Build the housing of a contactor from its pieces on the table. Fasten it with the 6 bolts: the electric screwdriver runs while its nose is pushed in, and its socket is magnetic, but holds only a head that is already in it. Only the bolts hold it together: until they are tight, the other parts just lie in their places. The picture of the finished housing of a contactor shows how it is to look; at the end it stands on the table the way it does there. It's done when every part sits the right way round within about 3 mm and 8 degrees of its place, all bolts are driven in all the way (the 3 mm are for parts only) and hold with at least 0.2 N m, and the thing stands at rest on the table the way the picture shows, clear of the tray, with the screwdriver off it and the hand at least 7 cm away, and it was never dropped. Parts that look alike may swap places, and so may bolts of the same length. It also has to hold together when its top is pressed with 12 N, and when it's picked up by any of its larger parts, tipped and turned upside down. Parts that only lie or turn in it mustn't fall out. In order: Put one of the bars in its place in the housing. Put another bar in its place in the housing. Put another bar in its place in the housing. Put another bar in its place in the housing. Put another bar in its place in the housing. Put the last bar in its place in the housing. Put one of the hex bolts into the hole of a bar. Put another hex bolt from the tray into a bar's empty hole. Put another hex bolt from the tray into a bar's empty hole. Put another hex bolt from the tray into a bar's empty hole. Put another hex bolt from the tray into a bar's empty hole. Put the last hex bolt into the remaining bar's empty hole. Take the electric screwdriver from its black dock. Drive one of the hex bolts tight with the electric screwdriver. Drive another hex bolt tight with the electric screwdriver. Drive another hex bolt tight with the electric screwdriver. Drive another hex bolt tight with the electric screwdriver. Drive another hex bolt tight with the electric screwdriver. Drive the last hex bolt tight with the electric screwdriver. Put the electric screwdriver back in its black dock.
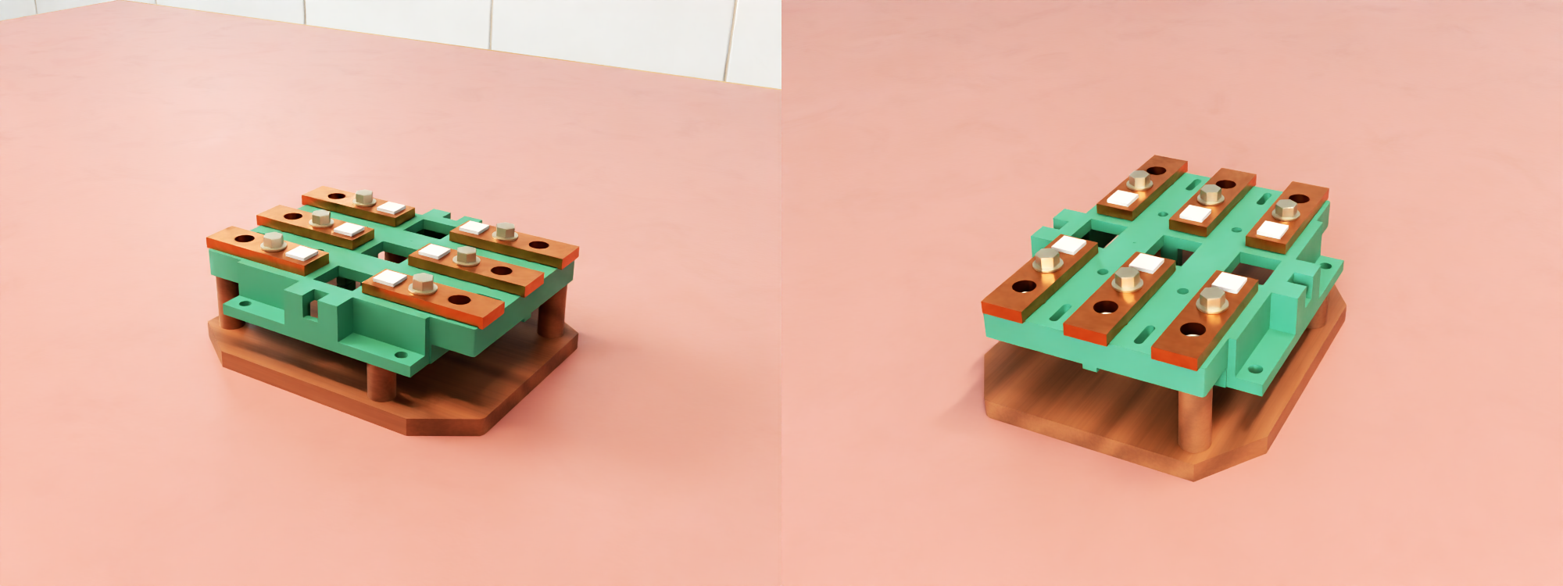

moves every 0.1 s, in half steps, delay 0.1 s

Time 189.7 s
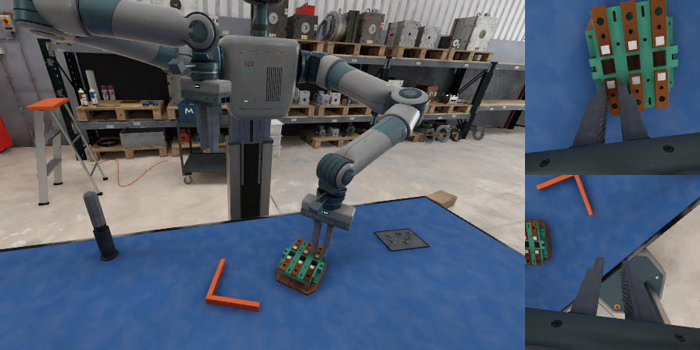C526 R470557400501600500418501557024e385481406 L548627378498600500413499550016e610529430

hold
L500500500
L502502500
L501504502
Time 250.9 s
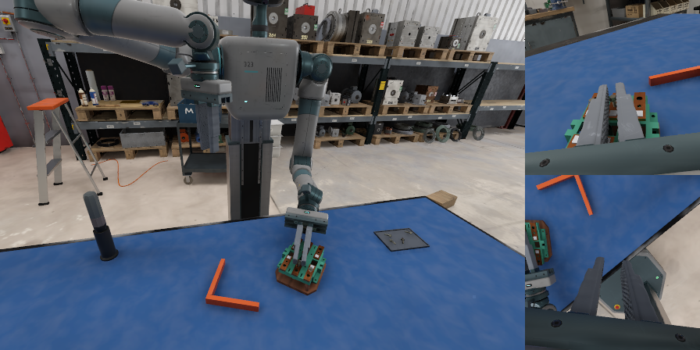C526 R470557400501600500418501557024e386480406 L531620365474520406404501527011e554614514

L497506503
hold
L500504500
L504504501
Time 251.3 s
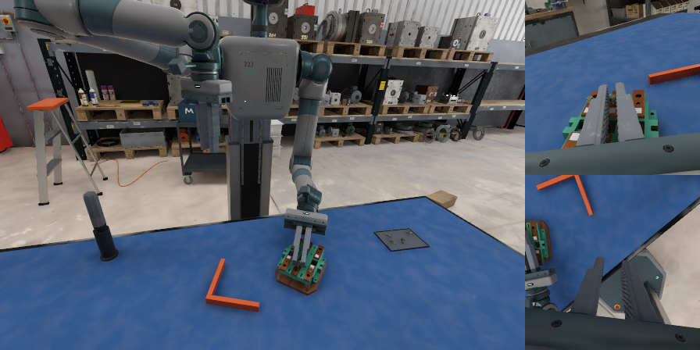C526 R470557400501600500418501557024e386480406 L531621365474520406404502527011e554614514

L503504503
L503504505
L503506505
L501506504500500498500
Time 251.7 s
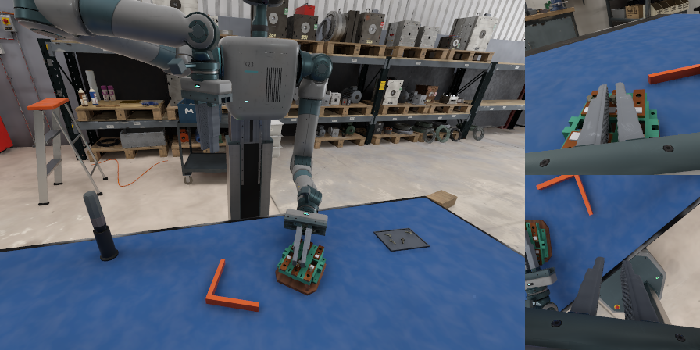C526 R470557400501600500418501557024e386480406 L531622365474520405404501527011e554614514

hold
hold
hold
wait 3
Le451496500
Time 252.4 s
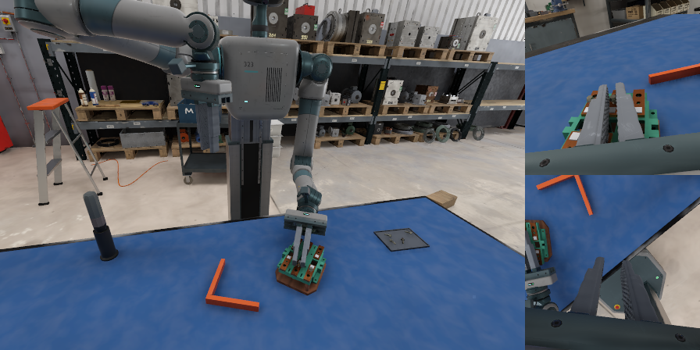C526 R470557400501600500418501557024e386480406 L531622365474519405404502527011e555614514

hold
hold
hold
hold
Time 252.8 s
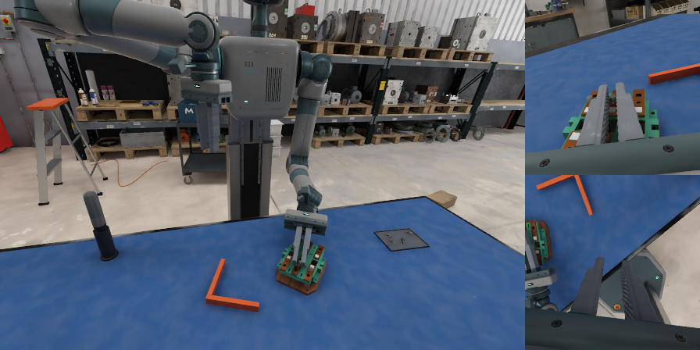C526 R469557400501600500418501557024e386480406 L531622365474519405404502527011e549613514

hold
L501504504
L501502504
hold
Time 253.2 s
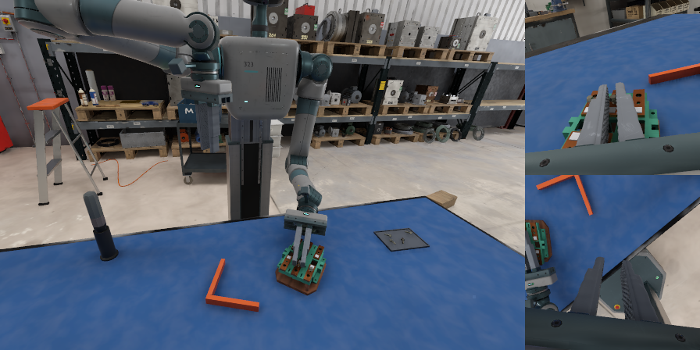C526 R470557400501600500418501557024e386480406 L531622365474519405404502527011e549613514

L501500504502500500515
L501500504502500500509
hold
hold
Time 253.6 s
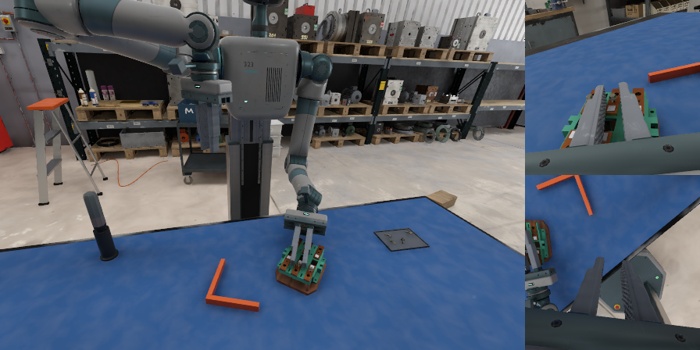C526 R470557400501600500418501557024e386480406 L531622365474520406404502527020e548613514

hold
L502492500
L503484503
L509468506502504490500
L518454511505506479500
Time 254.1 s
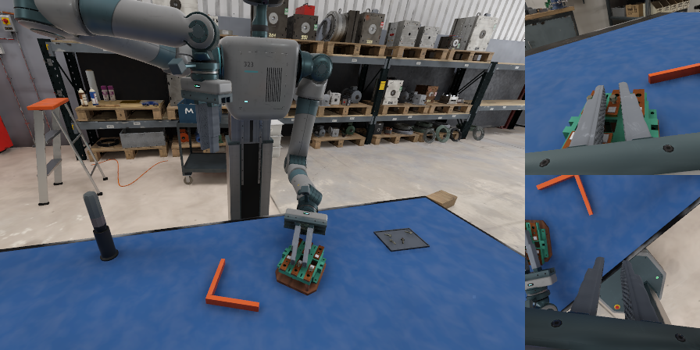C526 R470557400501600500418501557024e386480406 L531621365474520406404502527020e547613514

L540444520512512460500
L567444529518518443504
L593454539524524428500
L610468547526532418504
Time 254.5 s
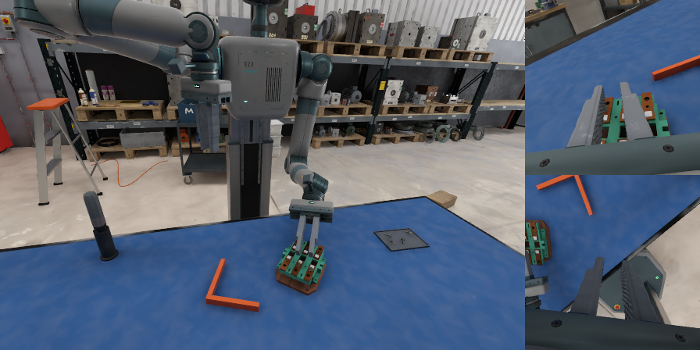C526 R469557400501600500418501557024e386480406 L536614367473530408407518533024e549613512

L621482552529538416500e682484448
L630490557531544417503
L632498559532550419500
L634502559534556422503e706430448
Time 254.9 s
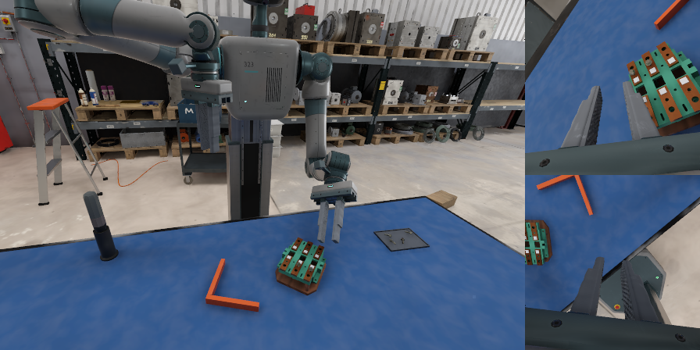C526 R470557400501600500418501557024e386480406 L553610375476555420431549554031e575612505

L635506562535560426500
L635512564535564432504
L634518566538568437500e666398469
L634522566539572442500
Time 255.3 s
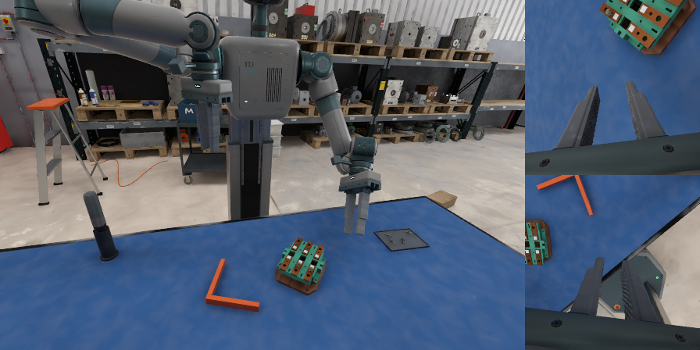C526 R470557400501600500418501557024e386480406 L574611384482576438476557578038e607600498

L636522566540576446500e629396478
L636526568542578453500
L630532567543580459500
L623540561544580463505e570418476
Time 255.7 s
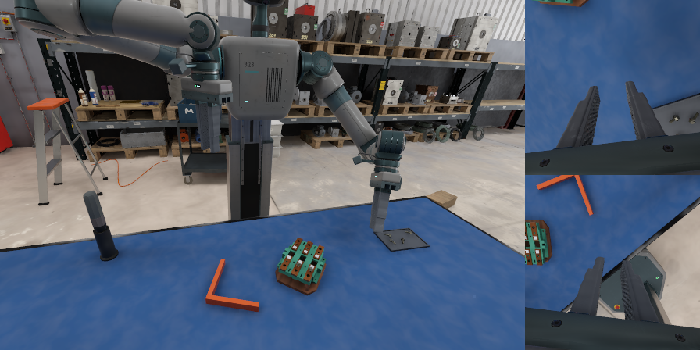C526 R470557400501600500418501557024e386480406 L596616395489592463527539588038e630583495

L610550556543578469500
L593558548541572477497
L569560537533556483500
L545556525523540489500
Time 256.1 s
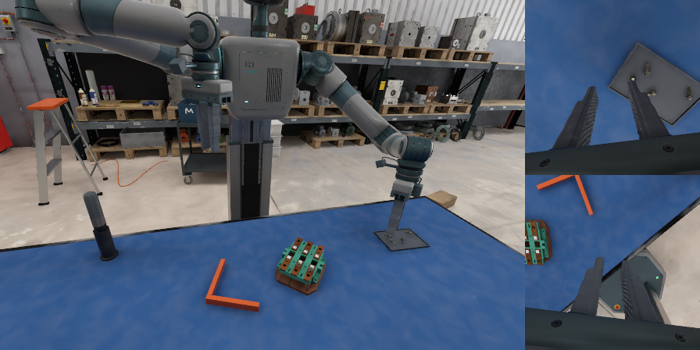C526 R470557400501600500418501557024e386480406 L614624404496599489568511573039e640572492

L523544514514524493500
L511530507
hold
L500506502
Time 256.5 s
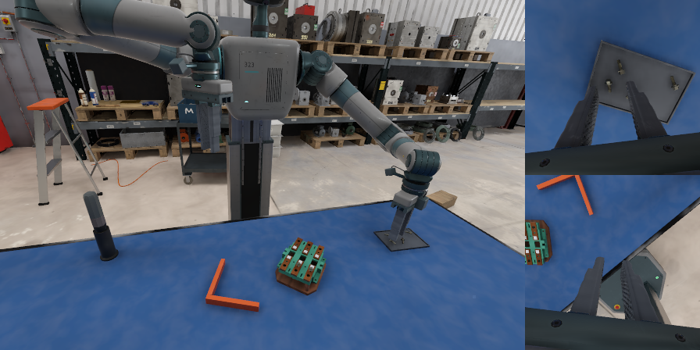C526 R470557400501600500418501557024e386480406 L620632407500600500580500560040e640570490

hold
hold
hold
hold
hold
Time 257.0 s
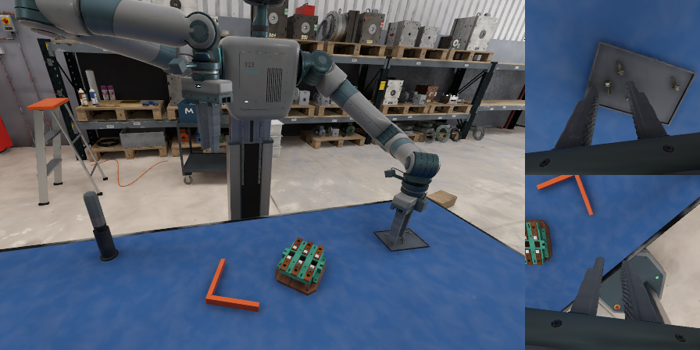C526 R470557400501600500418501557024e386480406 L620633407500600501581500559040e640570490

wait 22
L500498502500500500492
L498498501
L496500501500502500487
L492500500
L490502500500504500500
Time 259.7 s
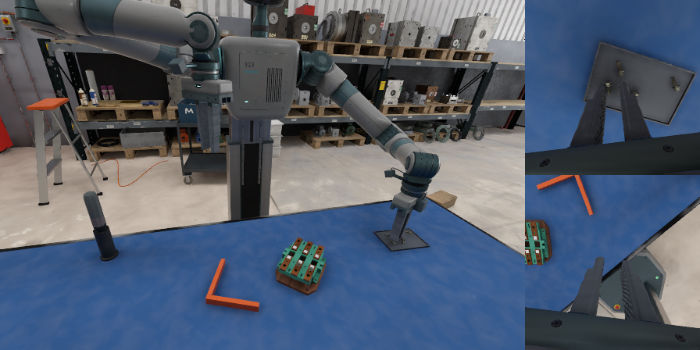C526 R470557400501600500418501557024e386480406 L620633407500600501581500559018e640570489

L490504500
L492506500
L496508501
L498510501500500500503
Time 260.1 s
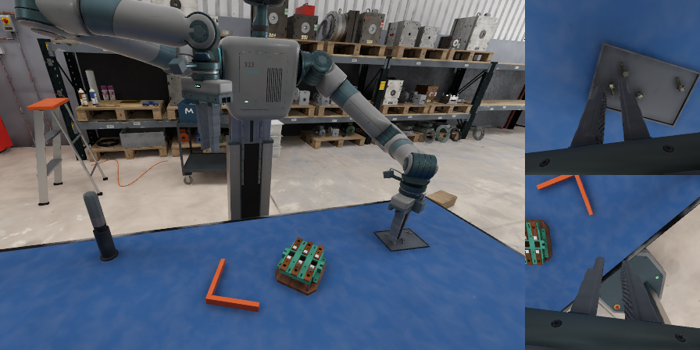C526 R470557400501600500418501557024e386480406 L619634407500600501582500558018e639570489

L498512501e490510500
L500512502498500500496
L500512502
L500512502
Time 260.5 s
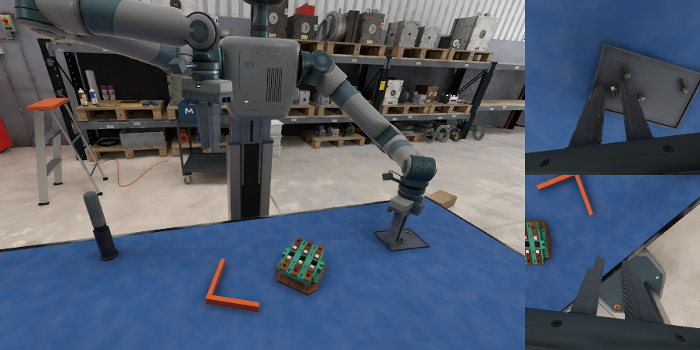C526 R470557400501600500418501557024e386480406 L618636407500600501582500558016e638572489

L500510502
L500508502
L500506502
hold
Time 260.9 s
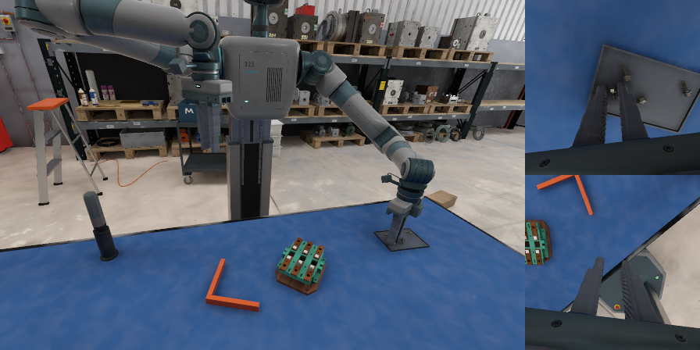C526 R470557400501600500418501557024e386480406 L618638407500600500582500558016e638572490

L500498502
L500500502
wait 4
L499502504
L496502507
L493502511
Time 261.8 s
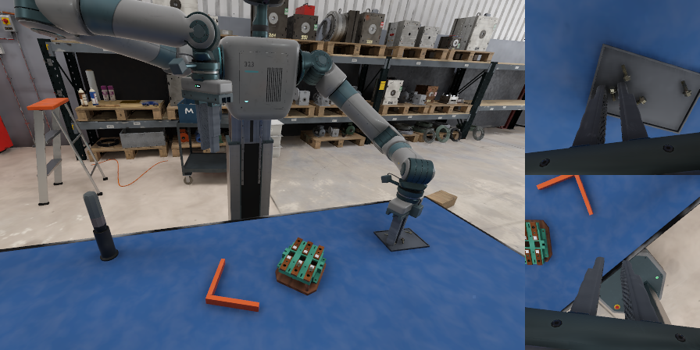C526 R470557400501600500418501557024e386480406 L618638407500600500582500558016e638572490

L491502512
L493502511501500502484
hold
hold
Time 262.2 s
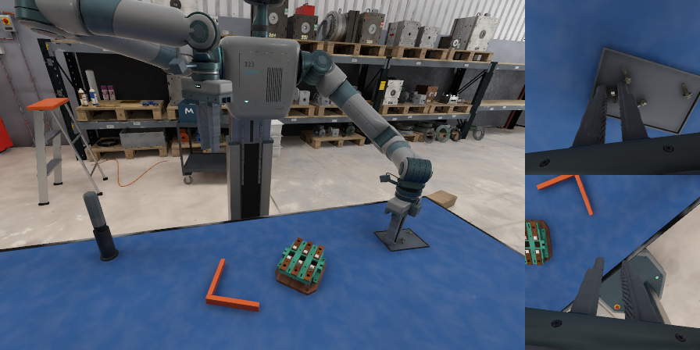C526 R470557400501600500418501557024e386480406 L618638407500600500582500558016e638572490

L497502503
hold
hold
L497502503500500500500
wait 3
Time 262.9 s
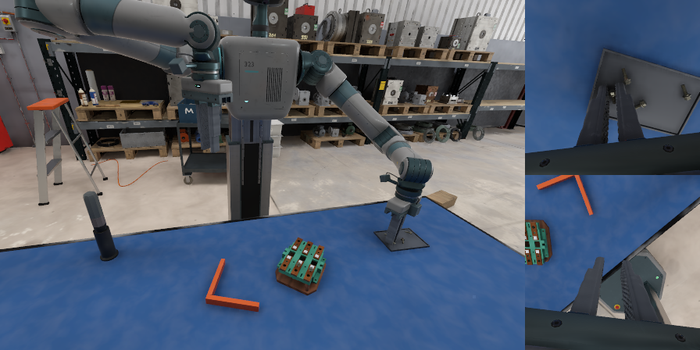C526 R470557400501600500418501557024e386480406 L618638408500600500582500558011e638572491

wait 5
L497500503
L497496503
L501486502500504500500
L510472502500510500500
L522458503500522500500
L540454506500536500500
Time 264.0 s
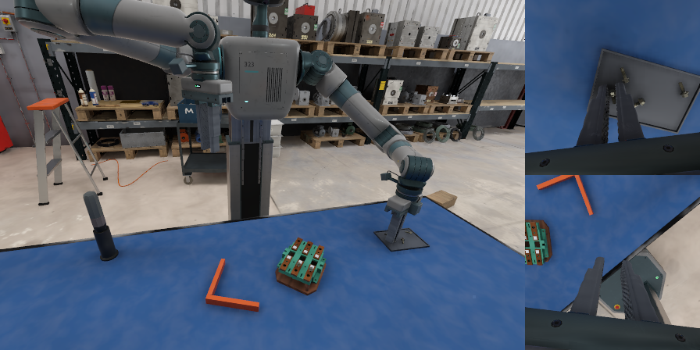C526 R470557400501600500418501557024e386480406 L618636408500600500583500555011e639572491

L554462507500548500500
L562482507502554500500
L559500504500550500500
L544518505500538500500
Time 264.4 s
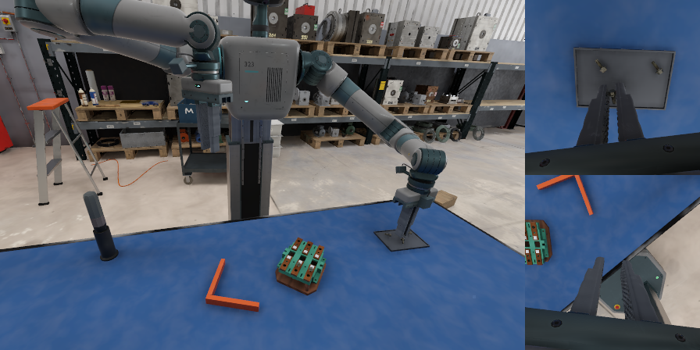C526 R470557400501600500418501557024e386480406 L627631409500600501595500532011e644565492

L526524504500524500500e499502504
L514520503
L504514501
hold
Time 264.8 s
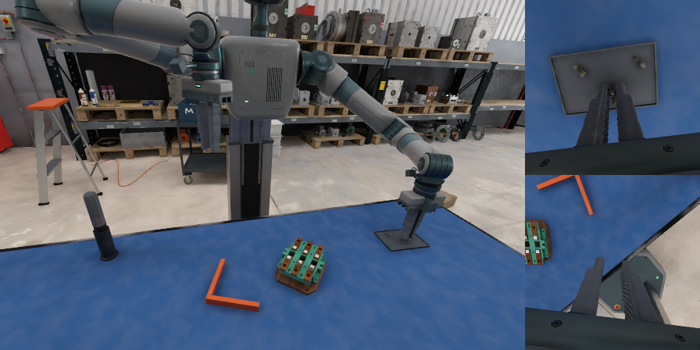C526 R470557400501600500418501557024e386480406 L632634409500600501598500518011e645564493

hold
hold
hold
hold
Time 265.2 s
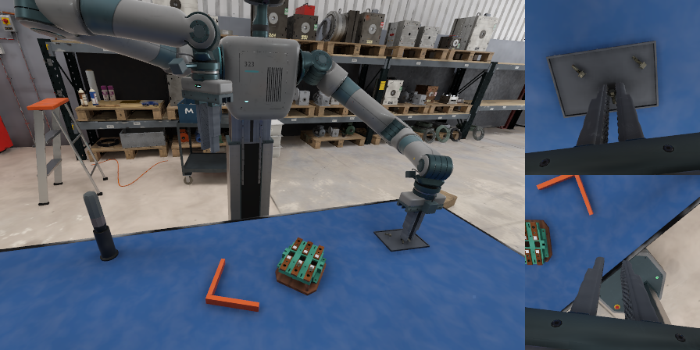C526 R470557400501600500418501557024e386480406 L632635409500600501598500518011e645564493

hold
hold
L500500502
L500502502
L500506502
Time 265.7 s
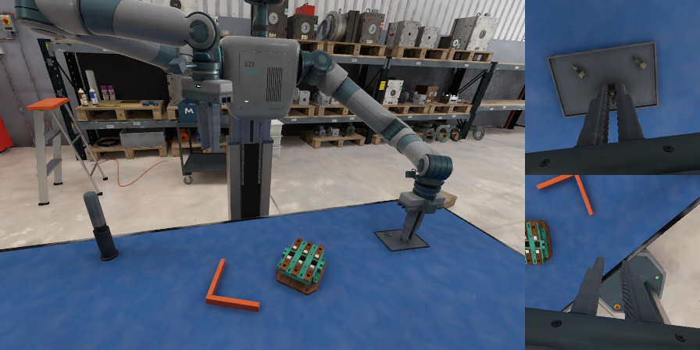C526 R470557400501600500418501557024e386480406 L632635409500600501598500518011e645564493

L500498502
hold
hold
hold
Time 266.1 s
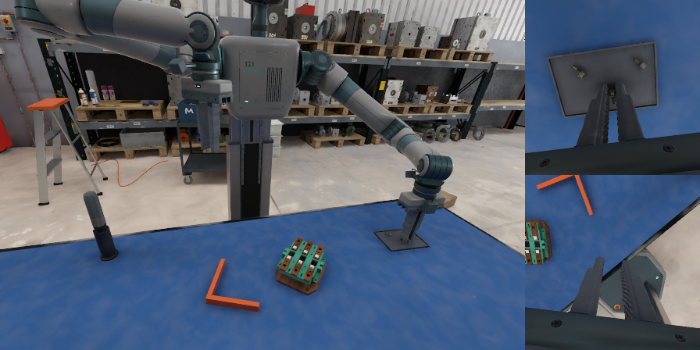C526 R470557400501600500418501557024e386480406 L632635409500600501598500518011e645564493

hold
hold
hold
L498498501498500500500
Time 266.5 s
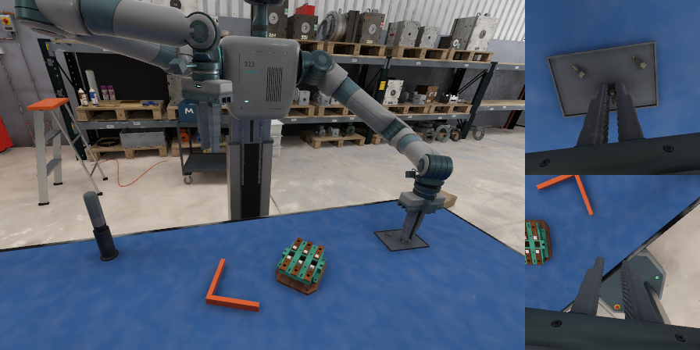C526 R470557400501600500418501557024e386480406 L632635409500600501598500518011e645564493

L498498501498502500514
L498498501498502500505
hold
hold
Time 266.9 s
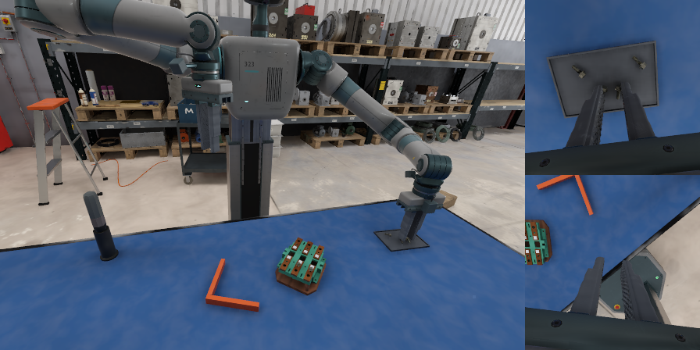C526 R470557400501600500418501557024e386480406 L631635409500600500598500518015e645564493

hold
hold
hold
hold
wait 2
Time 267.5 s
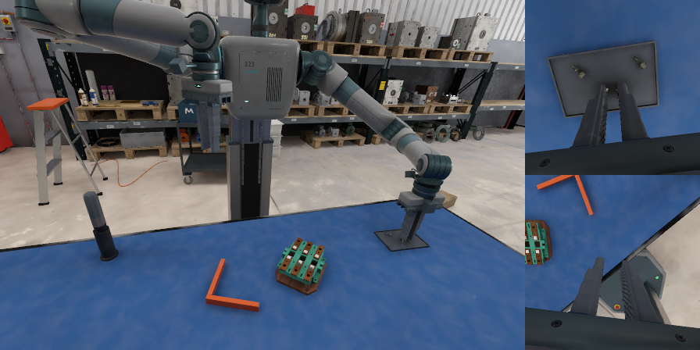C526 R470557400501600500418501557024e386480406 L631635409500600500598500517016e645564493

hold
hold
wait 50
L500496502
L500492502
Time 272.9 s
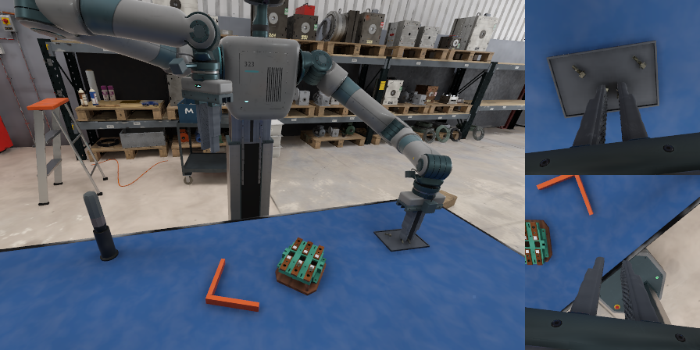C526 R470557400501600500418501557024e386480406 L631635409500600500598500517016e645564493

L500486502
L500478500
L500474500
L500474502
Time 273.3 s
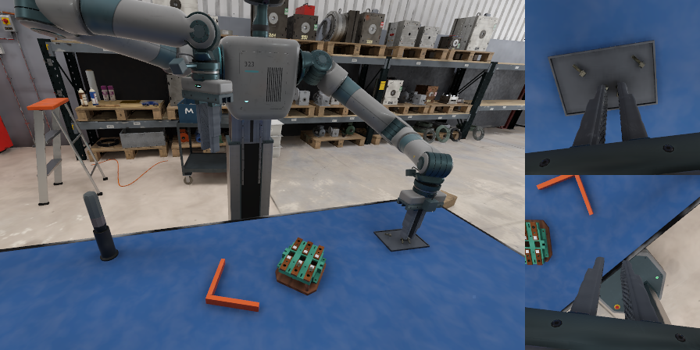C526 R470557400501600500418501557024e386480406 L632633409500600500598500517016e646564493

L498478501
L498482501
L498486501500500500540
L500490502500500500540
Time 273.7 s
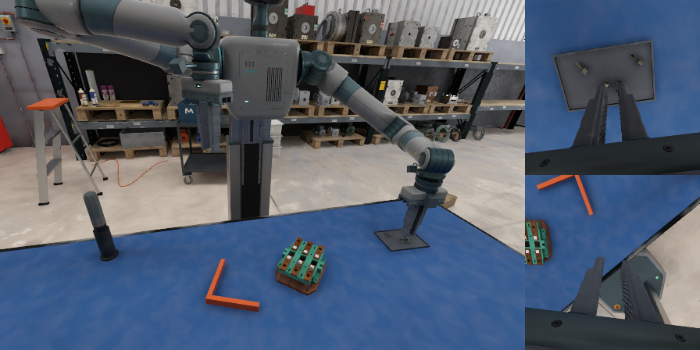C526 R470557400501600500418501557024e386480406 L631630409500600500598500517016e646562493

L500494502500500500540
L500496502500500500540
L500498502500500500540
L500498502500500500513
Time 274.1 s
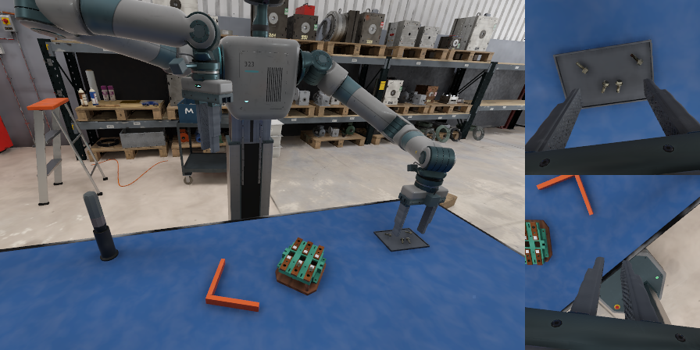C526 R470557400501600500418501557024e386480406 L631629409500600500598500518097e647562493

hold
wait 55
L500498502500500500494
L499500504
L501502506500502500487
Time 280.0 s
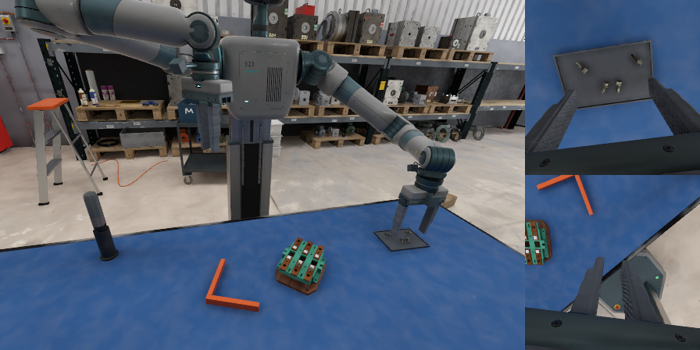C526 R470557400501600500418501557024e386480406 L632629409500600500598500517093e647562493

L502504511
L503506513498504500487
L503506513498504500500
L503508513500504500486
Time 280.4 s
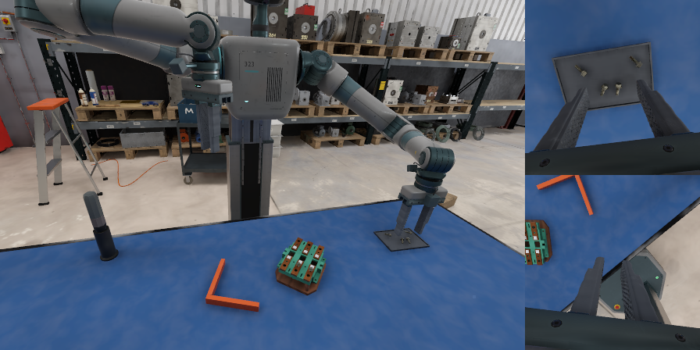C526 R470557400501600500418501557024e386480406 L632630410500600500599500516067e647562494

L503508513500504500500
L503508515500506500487
L503508513
L501506513500504500487
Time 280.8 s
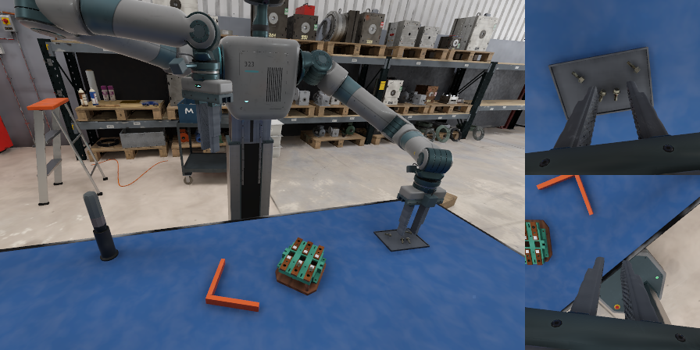C526 R470557400501600500418501557024e386480406 L633632412500600500599500514040e648562496

L501506513500504500500
L501506513500504500490
L503508511500504500500
L502508511
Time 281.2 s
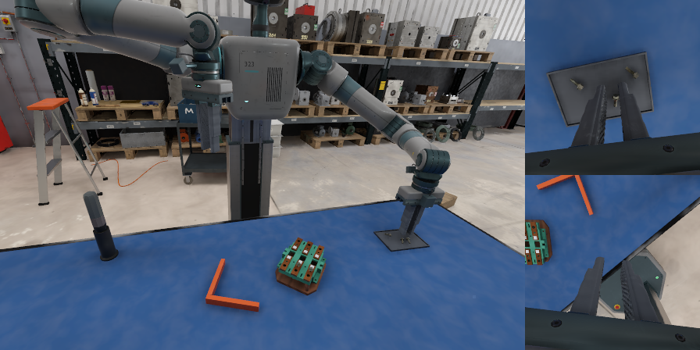C526 R470557400501600500418501557024e386480406 L633633414500600500599500511017e648562498

L502508507
L501508504
L500508502
L498510501500500498503
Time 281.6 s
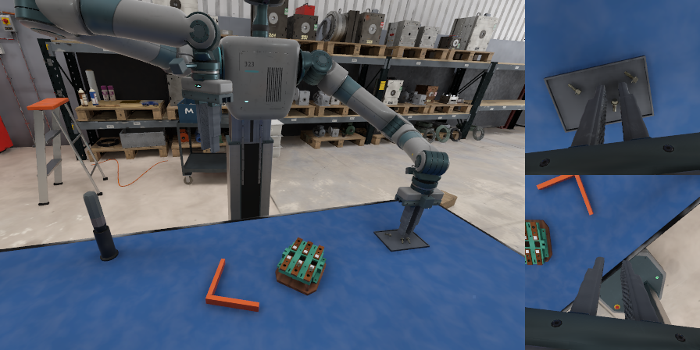C526 R470557400501600500418501557024e386480406 L633635415500600500599500510017e649562499

L498512501
L500512502500500500496
L500512500
L500510500
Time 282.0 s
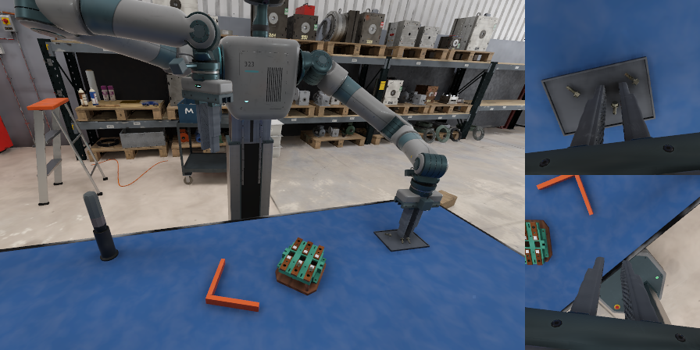C526 R470557400501600500418501557024e386480406 L633637415500600500599500510016e648562499

L498508501
hold
L500498502
hold
hold
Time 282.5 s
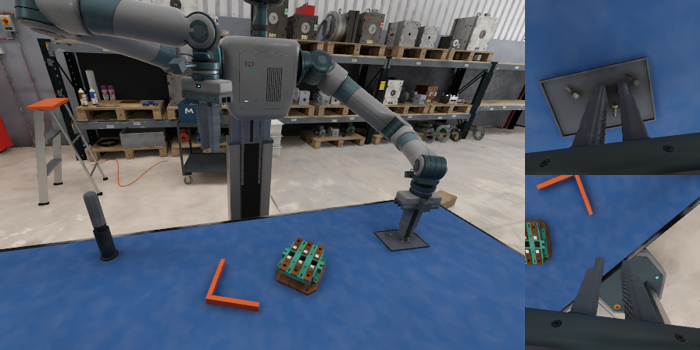C526 R470557400501600500418501557024e386480406 L633638415500600500599500510016e648563499

hold
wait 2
L500498500
L499498494
L501498488
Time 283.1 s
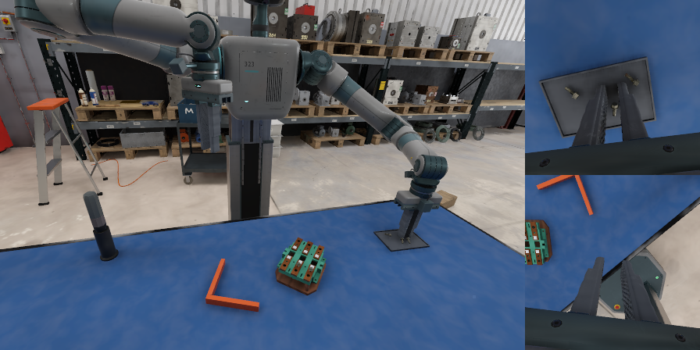C526 R470557400501600500418501557024e386480406 L634638415500600500599500510016e648563499

L502498484
L500498484
hold
L499500494498500500484
